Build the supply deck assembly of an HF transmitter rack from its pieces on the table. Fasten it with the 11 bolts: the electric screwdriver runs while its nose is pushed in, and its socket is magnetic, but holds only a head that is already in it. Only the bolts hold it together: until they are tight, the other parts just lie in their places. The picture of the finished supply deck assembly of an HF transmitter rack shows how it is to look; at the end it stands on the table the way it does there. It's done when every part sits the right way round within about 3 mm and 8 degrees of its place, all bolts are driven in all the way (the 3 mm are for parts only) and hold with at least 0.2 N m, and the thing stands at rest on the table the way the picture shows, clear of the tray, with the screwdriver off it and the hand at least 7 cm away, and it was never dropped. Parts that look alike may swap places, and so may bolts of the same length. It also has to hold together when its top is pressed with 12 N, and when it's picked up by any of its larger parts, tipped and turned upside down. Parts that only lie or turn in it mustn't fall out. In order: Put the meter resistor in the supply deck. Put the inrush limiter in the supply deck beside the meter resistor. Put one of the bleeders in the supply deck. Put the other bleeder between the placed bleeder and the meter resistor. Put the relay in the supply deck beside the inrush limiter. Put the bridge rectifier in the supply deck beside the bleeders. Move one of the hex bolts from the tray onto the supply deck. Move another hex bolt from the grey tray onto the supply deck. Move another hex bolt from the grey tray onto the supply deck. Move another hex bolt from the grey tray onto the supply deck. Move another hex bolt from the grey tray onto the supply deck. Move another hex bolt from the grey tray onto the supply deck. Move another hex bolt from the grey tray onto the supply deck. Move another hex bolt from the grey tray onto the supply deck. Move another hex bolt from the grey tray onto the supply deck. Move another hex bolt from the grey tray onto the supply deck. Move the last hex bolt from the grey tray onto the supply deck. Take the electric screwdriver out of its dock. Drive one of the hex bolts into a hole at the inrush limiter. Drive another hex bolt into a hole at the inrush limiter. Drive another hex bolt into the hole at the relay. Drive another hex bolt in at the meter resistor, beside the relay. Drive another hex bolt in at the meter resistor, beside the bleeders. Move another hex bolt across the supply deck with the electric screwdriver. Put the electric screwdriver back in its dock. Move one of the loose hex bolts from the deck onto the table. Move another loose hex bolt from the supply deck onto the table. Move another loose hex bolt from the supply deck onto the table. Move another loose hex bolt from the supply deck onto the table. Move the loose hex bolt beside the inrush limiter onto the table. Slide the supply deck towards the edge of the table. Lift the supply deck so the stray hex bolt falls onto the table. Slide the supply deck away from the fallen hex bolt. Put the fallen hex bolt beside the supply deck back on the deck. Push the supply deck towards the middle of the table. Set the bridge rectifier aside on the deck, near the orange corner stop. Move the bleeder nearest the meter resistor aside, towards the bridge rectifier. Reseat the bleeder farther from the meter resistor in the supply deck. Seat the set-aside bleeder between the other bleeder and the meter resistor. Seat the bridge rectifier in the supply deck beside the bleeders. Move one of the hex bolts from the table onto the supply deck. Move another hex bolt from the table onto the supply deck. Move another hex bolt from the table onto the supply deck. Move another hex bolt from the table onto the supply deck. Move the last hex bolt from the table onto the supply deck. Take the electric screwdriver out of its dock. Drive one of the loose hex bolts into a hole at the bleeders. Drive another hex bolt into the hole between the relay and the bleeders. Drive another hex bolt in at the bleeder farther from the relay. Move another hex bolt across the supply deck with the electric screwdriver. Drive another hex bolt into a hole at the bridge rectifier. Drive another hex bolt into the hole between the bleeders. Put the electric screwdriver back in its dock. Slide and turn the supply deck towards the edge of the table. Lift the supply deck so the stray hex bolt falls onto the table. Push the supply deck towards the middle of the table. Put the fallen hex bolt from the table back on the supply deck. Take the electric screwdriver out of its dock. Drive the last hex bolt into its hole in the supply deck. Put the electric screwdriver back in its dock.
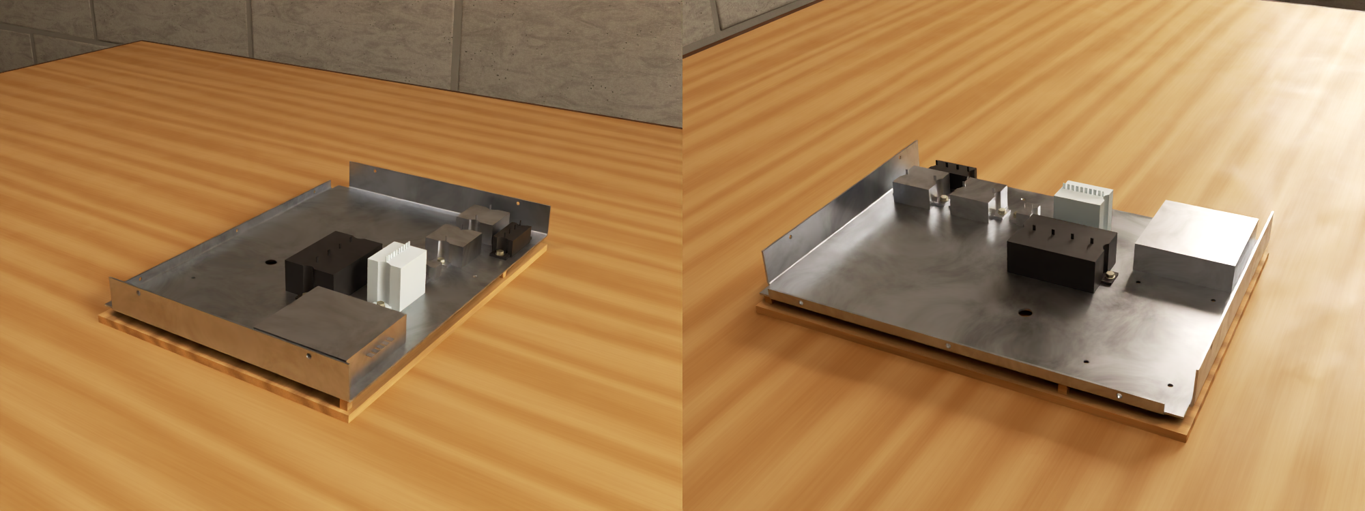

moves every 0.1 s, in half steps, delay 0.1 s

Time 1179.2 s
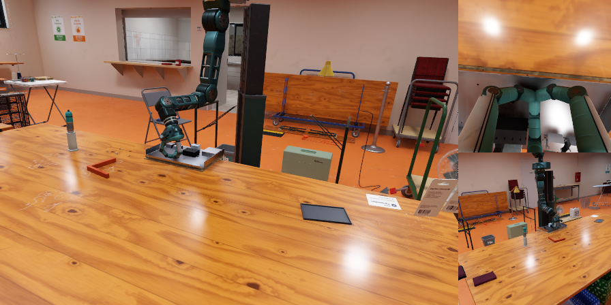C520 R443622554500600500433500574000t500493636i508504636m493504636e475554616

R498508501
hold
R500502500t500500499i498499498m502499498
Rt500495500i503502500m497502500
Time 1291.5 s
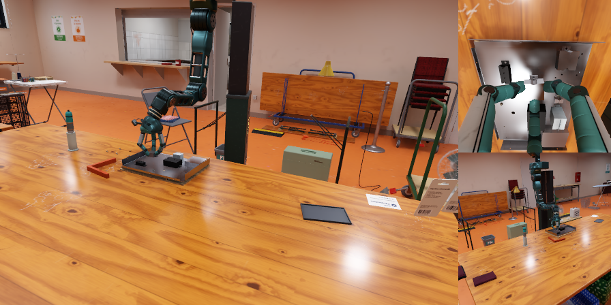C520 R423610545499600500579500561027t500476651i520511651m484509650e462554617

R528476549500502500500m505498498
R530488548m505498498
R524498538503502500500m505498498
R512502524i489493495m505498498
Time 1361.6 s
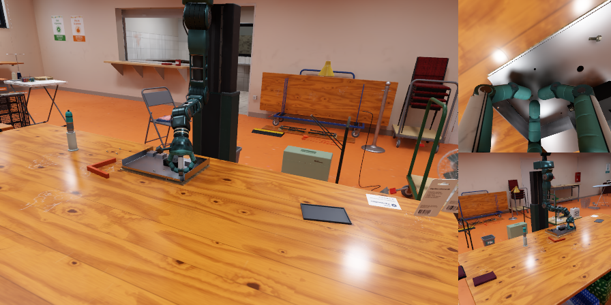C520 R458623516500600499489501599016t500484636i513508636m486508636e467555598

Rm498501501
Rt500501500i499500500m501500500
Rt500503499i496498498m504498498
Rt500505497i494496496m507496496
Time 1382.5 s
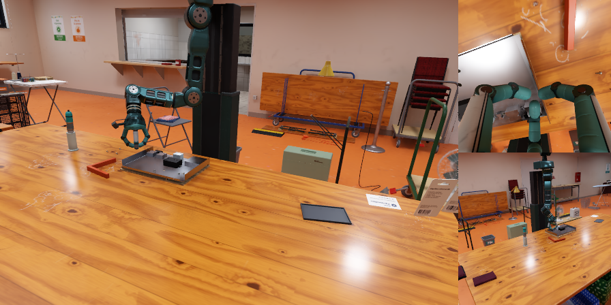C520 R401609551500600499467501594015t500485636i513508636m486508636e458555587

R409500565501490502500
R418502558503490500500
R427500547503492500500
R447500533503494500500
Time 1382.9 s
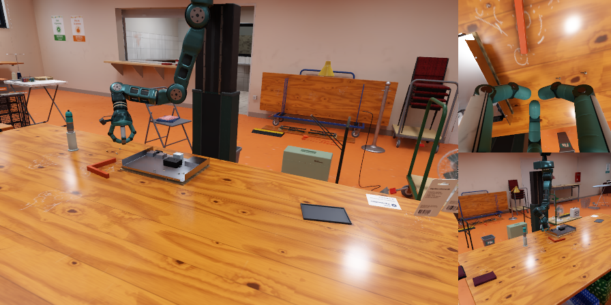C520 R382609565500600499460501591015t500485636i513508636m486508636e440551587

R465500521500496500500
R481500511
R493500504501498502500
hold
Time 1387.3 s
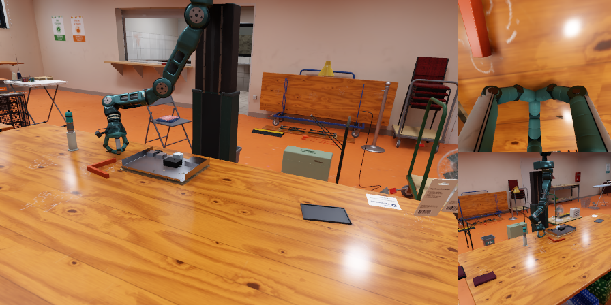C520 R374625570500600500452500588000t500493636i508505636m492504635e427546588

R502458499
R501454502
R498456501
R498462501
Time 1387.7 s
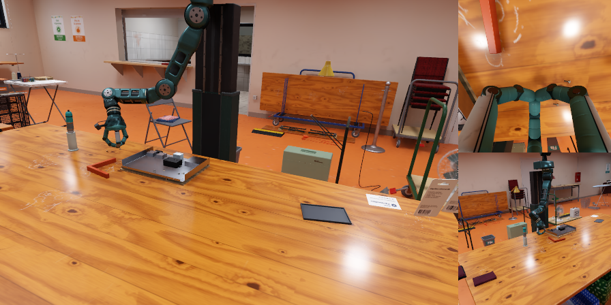C520 R374616570499600500452500588000t500493636i508505636m492504635e430547588

R500472500
R500480500
R500490500
R500496500
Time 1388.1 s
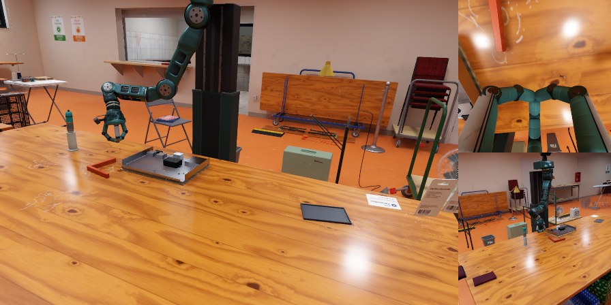C520 R373610570499600500452500588000t500493636i508505636m492504635e431548588

R500500500500502500500
hold
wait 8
R502498499500498500500
R506496492501494504500
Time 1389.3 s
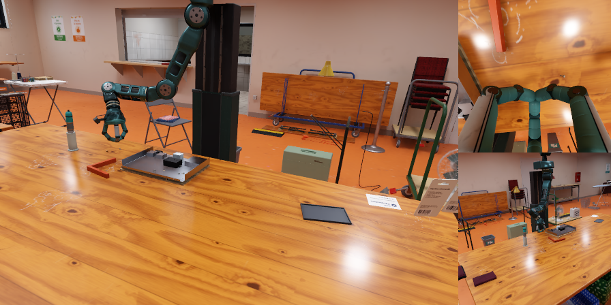C520 R373610570500600500453500588000t500493636i508505636m492504635e431548588

R513494484500490510500
R525492474501480517500
R536488468502468524500
R550488461506456532500
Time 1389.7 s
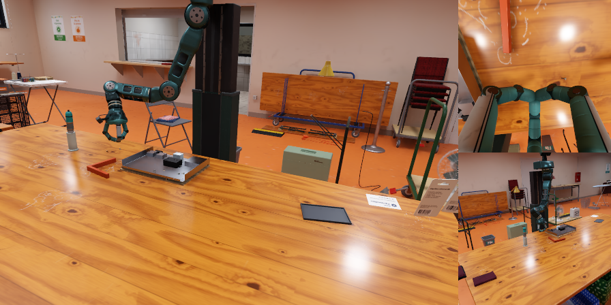C520 R376609567493600500446496584000t500493636i508505636m492504635e436550587

R558488460508448535500
R557490463510442534500
R551492468510440531500
R545496473512438527500
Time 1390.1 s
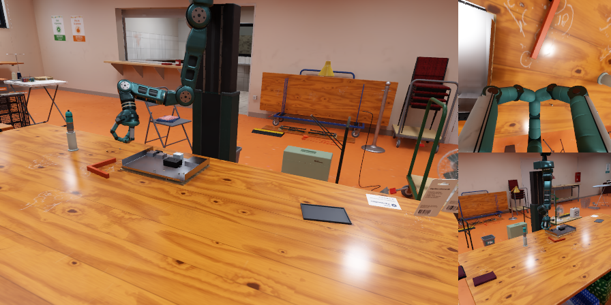C520 R386606559469595498423476559000t500493636i508505636m492504635e454554586

R539498478513436525500
R536500481514436523500
R536500483515436521500
R533500483515434518500
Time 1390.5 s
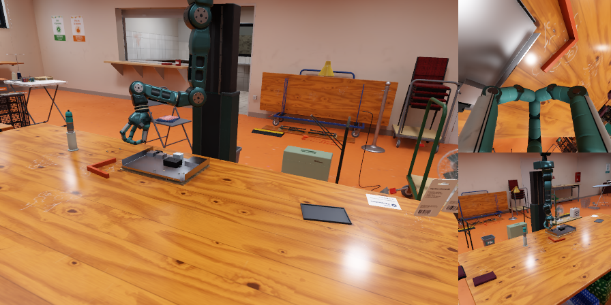C520 R395605554455588489411457516000t500492636i508505636m492504635e465555589

R533500483516434516500
R532500482516434513500
R532500482516432513500i495497497
R532500482517432512500
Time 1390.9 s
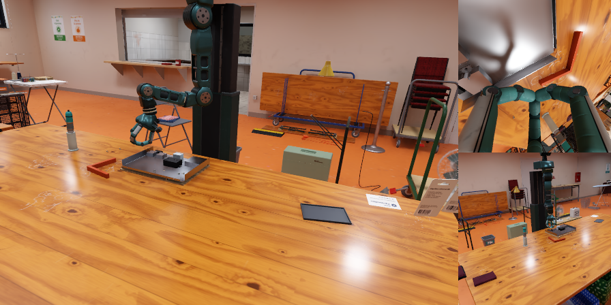C520 R402605550453585476421447469000t500492636i508505636m493504635e471555592

R530502483518434509500
R530502483518434506500m503498498
R530500483518432506500
R530500480519432505500
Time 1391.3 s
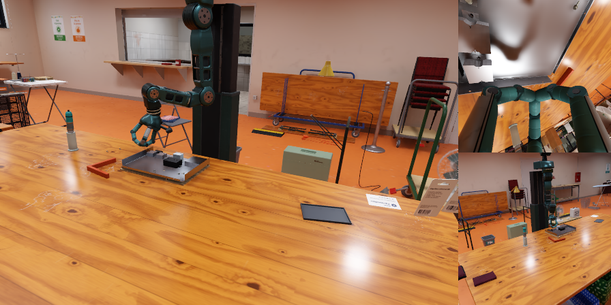C520 R408605546462585465450449430000t500492636i508505636m493504635e473555595

R530502480519434505500
R532500479521434503500
R532498479523432502500
R534496475523432502500
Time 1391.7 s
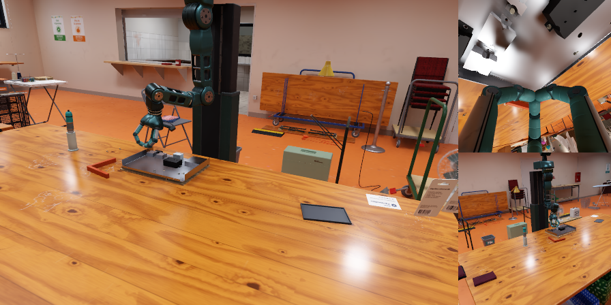C520 R415606542477590463492460409000t500492636i508505636m493504635e472555595

R537496472523434502500
R540498470523434502500
R543500467524434504500
R549502465522436505500
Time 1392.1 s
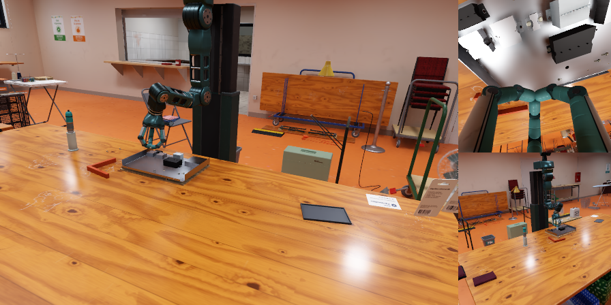C520 R423605536492595471538476411000t500492636i508505636m493504635e468555593

R555502462522436505500
R559504459522434505500
R564506458522434505500
R565514456518438503500
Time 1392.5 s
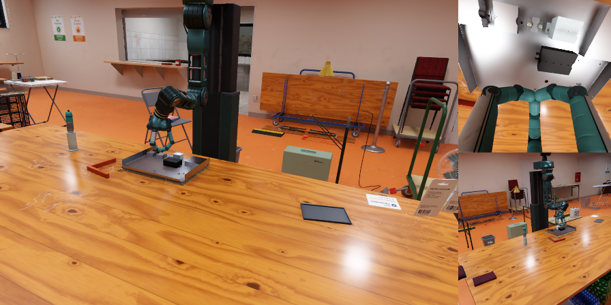C520 R434606529499599486577492436000t500492636i508505636m493504635e466555589

R565520456515446503500
R555526462511456501500
R543528470507468499500
R527526483504482499500
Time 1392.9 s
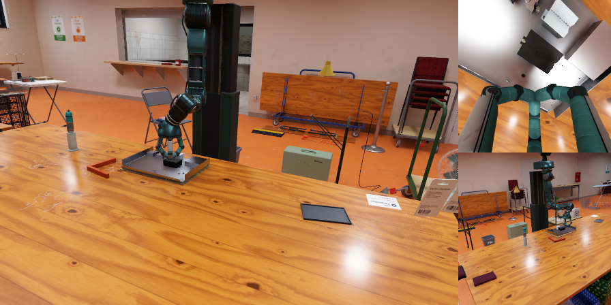C520 R447609520499600498596500471000t500492636i508505636m493504635e466555582

R514518491502492499500
R504510499
hold
hold
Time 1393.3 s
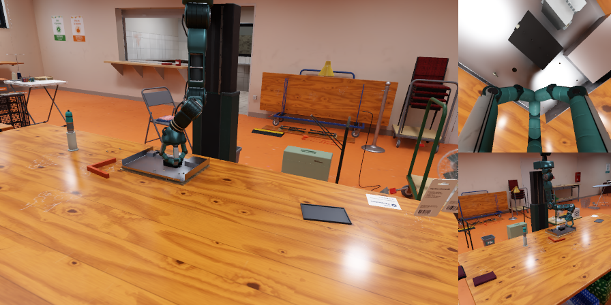C520 R451614518500600501598500479000t500492636i508505636m493504635e466555580

R500500500
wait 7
R500502500
R502508499
R502516499
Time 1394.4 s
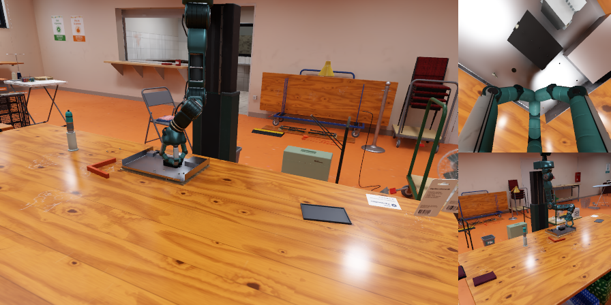C520 R451614518500600500598500479000t500492636i508505636m493504635e466555580

R499524498
R497528500
R497530500
R499528498
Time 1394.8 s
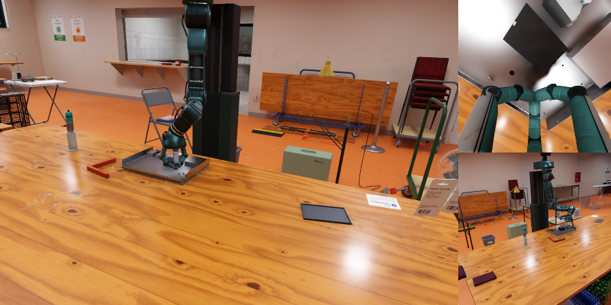C520 R451619518500600501598500479000t500492636i508505636m493504635e466555579

R502520499
R503512500
R501506502
Ri496498497
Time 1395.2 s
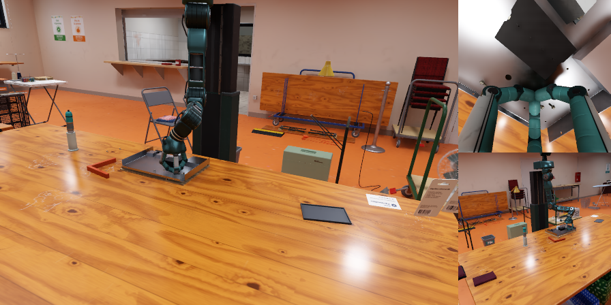C520 R451623517500600501598500479000t500492636i508505636m493504635e466554579

R500502500t500498500i500500499m500500499
Rt500494501i504502501m496503501
R500502500t500492501i506504501m494504501
Rt500493501i507504501
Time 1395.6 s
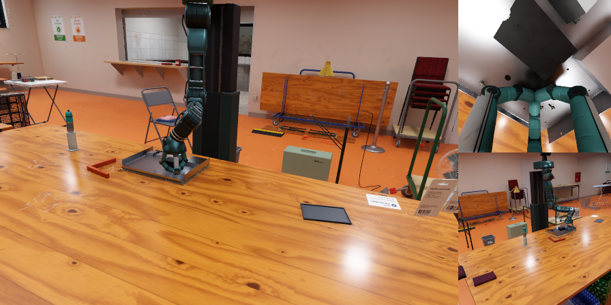C520 R451623517500600500598500479002t500491635i508505635m492505635e466554579

Rt500494501i506504501m495503501
Rt500496502i505503502m496502502
hold
hold
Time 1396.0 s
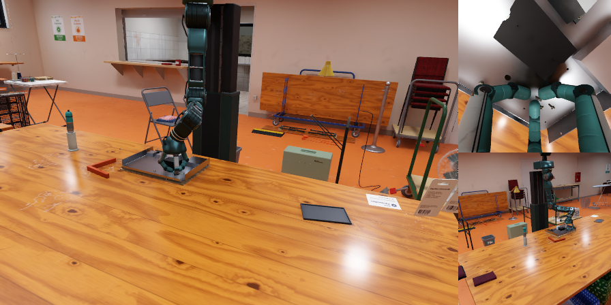C520 R451623517500600500598500479016t500484636i514508636m486508636e466554579

hold
Rt500502499i498499499m502499499
Rt500504498i495497497m505497497
Rt500504498
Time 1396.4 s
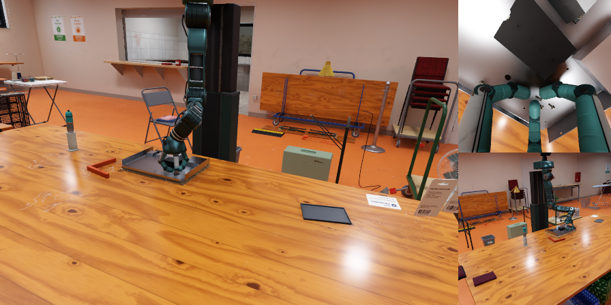C520 R451623517500600500598500479017t500484636i515509636m486508636e466554579

hold
Rt500497503i502501503m497502503
Rt500496503i503502503
R500496500t500495503
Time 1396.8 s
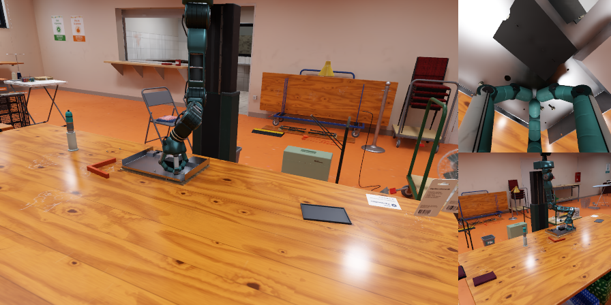C520 R451623518500600501598500479008t500487634i511506634m490506634e466554579

R501490502t500496503m497502502
R501476502m498501501
R498462501t500501500
R497450503t500502499
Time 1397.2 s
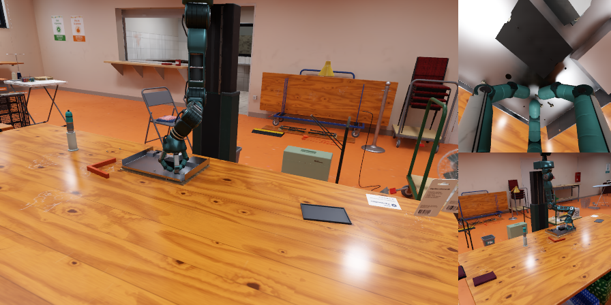C520 R451621518500600500598500479016t500482638i513508636m486508637e466555580

R492446509500504500500
R480452519500512500500
R464462532500518500500m500500499
R448478543501526502500
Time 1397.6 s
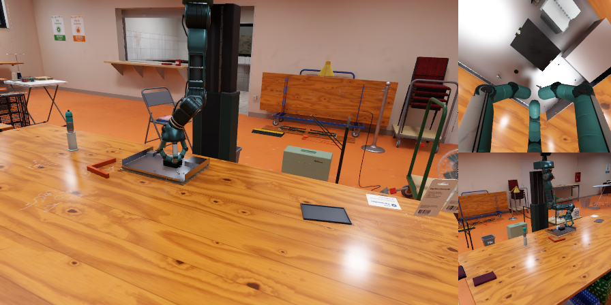C520 R449610520500600500597500476015t500484637i513508636m486508637e466555582

R433492553501534502500
R423500564500540500500
R418502571500542500500
R417502572501542502500
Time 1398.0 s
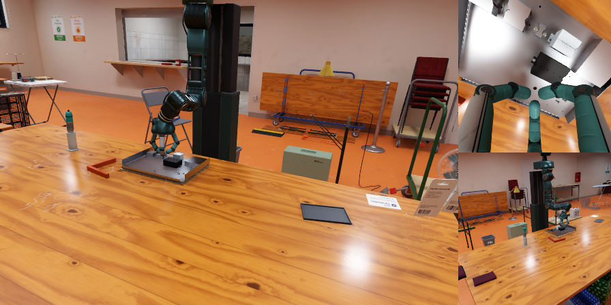C520 R436607531500600500589500454015t500484637i513508636m486508636e465555587

R417504572501542502500
R418506573501542502500
R420506572501542502500
R418502571501542502500
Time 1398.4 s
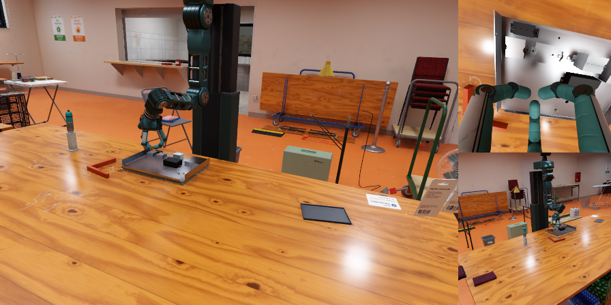C520 R419608546501600500571499429015t500484637i513508636m486508636e466555590

R417500569501542502500
R418500568503542503500
R419500565503542503500
R416502565503542500500
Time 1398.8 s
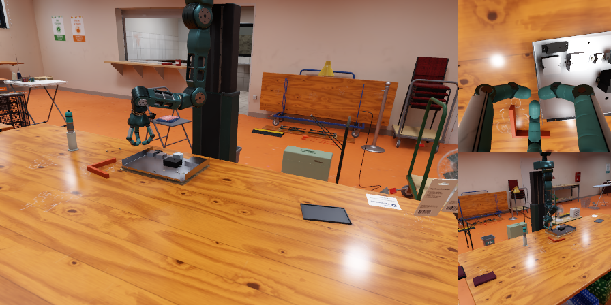C520 R402609561501600500546499411015t500484637i513508636m486508636e462555586

R412504566503542500500
R414504566501542502500
R421502568501540502500
R433500561501536502500
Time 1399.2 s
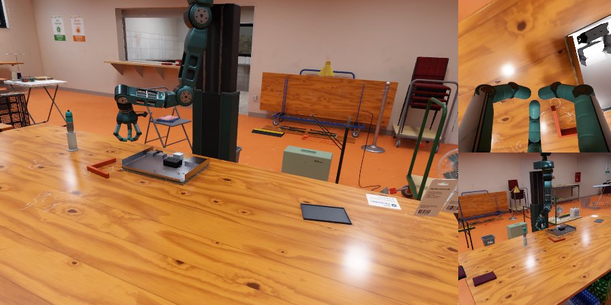C520 R385609575501600500517500401015t500484637i513508636m486508636e449553582

R444500549501528502500
R460500533501520502500
R475500520501512502500
R489500509
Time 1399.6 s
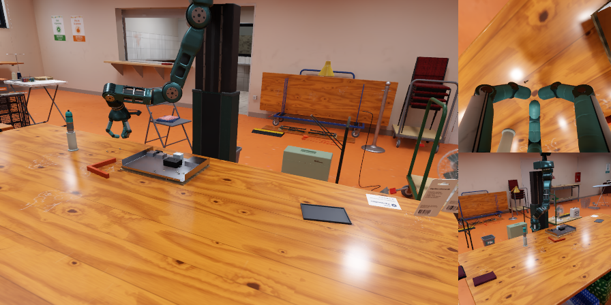C520 R373609586501600500495500400015t500484637i513508636m486508636e437550583

R497500503
hold
hold
hold
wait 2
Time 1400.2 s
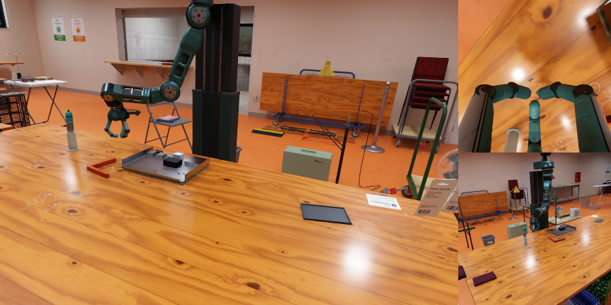C520 R372610587500600500493500400015t500484637i513508636m486508636e435549583

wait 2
R500502500500502500500
R501506502
R500514503500504500500
R497526503500506500500
R497536503500506500500
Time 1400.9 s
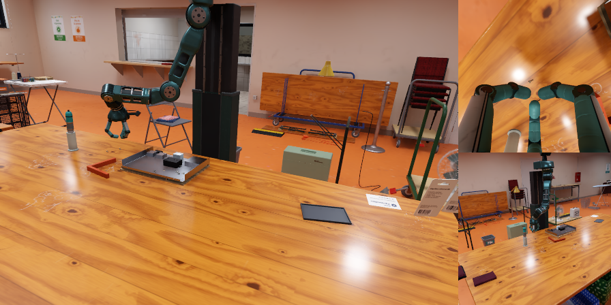C520 R372611588500600500492500400015t500484637i513508636m486508636e435549583

R498544504502508499500
R500546503500508500500
R501542502500506500500
R503536500
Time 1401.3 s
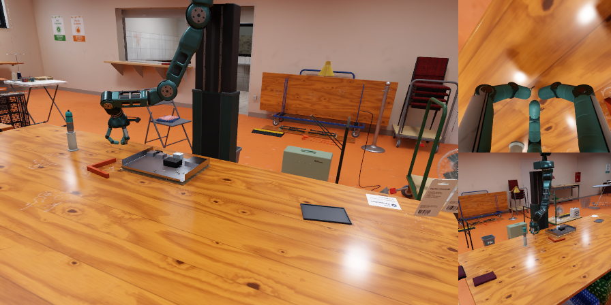C520 R371620588501600500486500401015t500484637i513508636m486508636e432548583

R500528500501502502500
R500520500
R498514501
R498510501
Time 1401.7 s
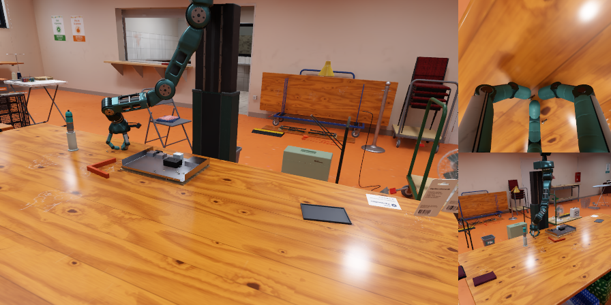C520 R372626588500600501484501401015t500484637i513508636m486508636e430547582

hold
Rt500503501i498499501m502499501
R500506500499498498500t500504501i496498501m504498501
Rt500504501
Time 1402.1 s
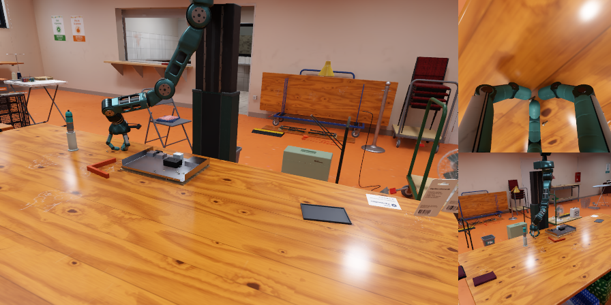C520 R371627589500600501484501401014t500486636i513508636m486508636e429547582

R502506499500498500500t500504500i496498500m504498500
R503506500500498500500t500504500i496498500m504498500
R503506500500496500500t500499500i496498500m499500500
Ri496498501
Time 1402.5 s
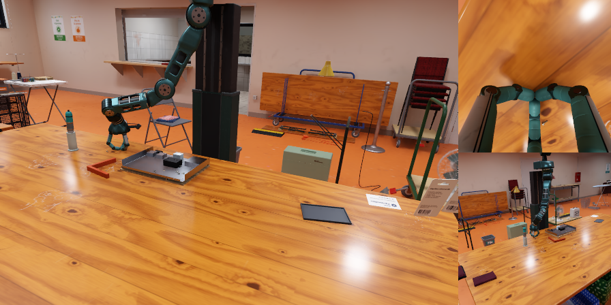C520 R371627588500600501486501401003t500491636i508505636m491505636e430547582

Rt500499501i498499501m500500501
R500504500t500502500i499499499m503498499
Rt500505498i497498497m506497497
R500506500t500505497i495497496m506496496
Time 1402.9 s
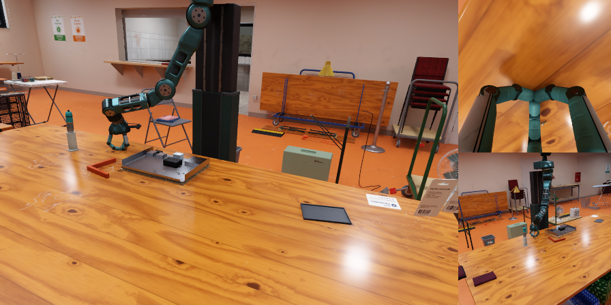C520 R371627588500600501487501401001t500490636i506504636m491505636e430547582

hold
Rt500502499i497498498m504498498
hold
R501502502
